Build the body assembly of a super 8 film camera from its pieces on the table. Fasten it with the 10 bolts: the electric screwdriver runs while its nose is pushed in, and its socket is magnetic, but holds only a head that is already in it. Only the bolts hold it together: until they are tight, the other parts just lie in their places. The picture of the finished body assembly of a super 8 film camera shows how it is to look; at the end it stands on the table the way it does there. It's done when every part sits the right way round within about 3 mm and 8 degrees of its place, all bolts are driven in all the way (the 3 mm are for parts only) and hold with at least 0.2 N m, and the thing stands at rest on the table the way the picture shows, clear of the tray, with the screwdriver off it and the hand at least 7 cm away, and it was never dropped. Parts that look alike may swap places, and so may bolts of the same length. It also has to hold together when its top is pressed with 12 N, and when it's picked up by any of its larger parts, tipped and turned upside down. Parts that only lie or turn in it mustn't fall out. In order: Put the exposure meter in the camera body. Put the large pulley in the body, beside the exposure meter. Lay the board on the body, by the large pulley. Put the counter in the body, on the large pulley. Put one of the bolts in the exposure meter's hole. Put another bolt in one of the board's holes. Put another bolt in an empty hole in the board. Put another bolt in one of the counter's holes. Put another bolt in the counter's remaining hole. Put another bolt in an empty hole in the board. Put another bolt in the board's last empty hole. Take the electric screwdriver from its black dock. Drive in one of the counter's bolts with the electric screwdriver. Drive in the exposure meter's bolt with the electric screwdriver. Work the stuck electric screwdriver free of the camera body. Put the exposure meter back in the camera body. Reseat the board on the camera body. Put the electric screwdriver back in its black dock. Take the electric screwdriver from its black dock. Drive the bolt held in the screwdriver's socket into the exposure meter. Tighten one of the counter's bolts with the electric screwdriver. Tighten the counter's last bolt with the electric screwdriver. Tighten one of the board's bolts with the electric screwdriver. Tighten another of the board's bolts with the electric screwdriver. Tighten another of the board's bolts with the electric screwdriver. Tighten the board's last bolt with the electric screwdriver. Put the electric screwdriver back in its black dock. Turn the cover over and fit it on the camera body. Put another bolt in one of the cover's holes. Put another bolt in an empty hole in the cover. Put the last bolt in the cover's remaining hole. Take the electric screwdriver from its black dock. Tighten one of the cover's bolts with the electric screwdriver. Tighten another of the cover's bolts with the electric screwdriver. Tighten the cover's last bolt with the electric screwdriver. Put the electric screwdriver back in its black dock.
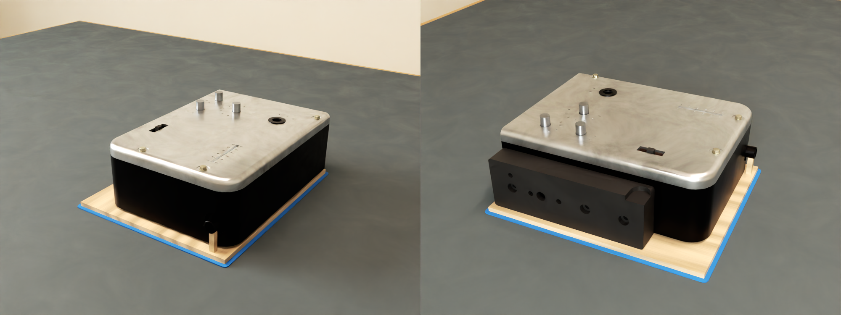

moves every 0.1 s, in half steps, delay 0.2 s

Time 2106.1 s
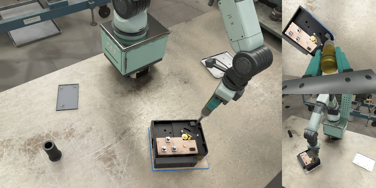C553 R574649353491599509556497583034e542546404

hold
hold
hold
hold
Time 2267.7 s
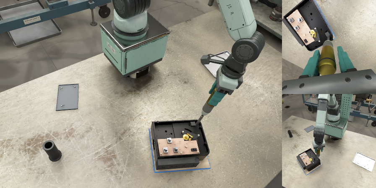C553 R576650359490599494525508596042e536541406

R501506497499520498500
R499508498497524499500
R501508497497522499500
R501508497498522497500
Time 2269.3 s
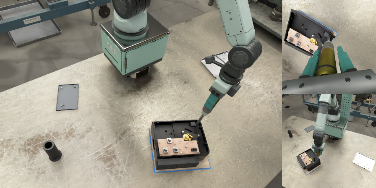C553 R576655358492599494570511571042e540543407

hold
R500500500500500500500
hold
hold
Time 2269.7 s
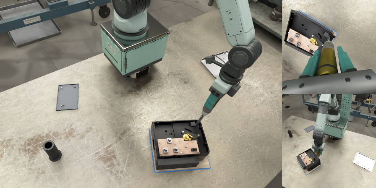C553 R576655358492599494570510570042e540543407

hold
hold
hold
hold
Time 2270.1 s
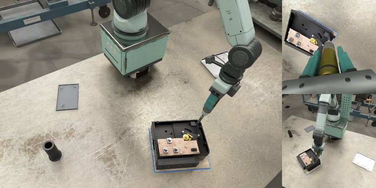C553 R576655358492599494570511570042e540543407

hold
hold
hold
hold
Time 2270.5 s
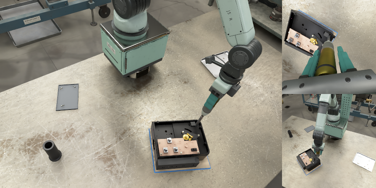C553 R576655358492599494570511570042e540543407

hold
hold
R500500500500500500460
R500500500500500500460
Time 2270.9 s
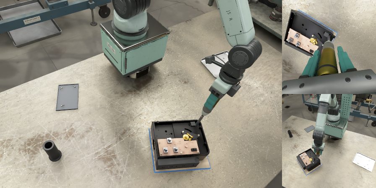C553 R576655358492599494570510570042e540543407

R500500500500500500460
R500500500500500500466
hold
hold
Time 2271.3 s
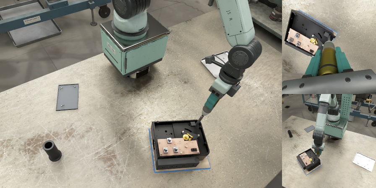C553 R576655358491599493570511570034e540543407

hold
hold
hold
hold
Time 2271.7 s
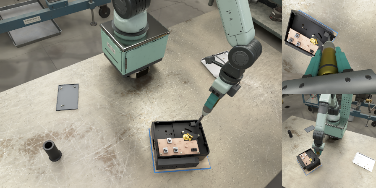C553 R576655358491599494570511570034e540543407

hold
hold
hold
hold
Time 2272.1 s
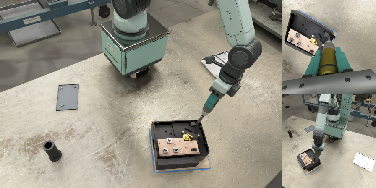C553 R576655358491599494570511570034e540543407

hold
hold
hold
hold
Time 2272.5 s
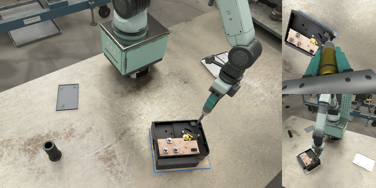C553 R576655358491599494570510570034e540543407

hold
hold
hold
hold
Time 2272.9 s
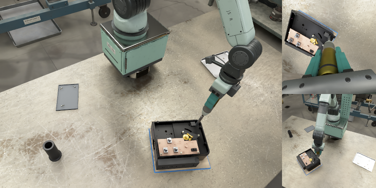C553 R576655358491599494570511570034e540543407

hold
hold
hold
R501502502
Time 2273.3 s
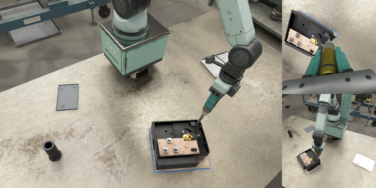C553 R576655358491599494570511570034e540543407

R503502505497500502500
R504500507494500501500
R500500504
R498500501498498497500
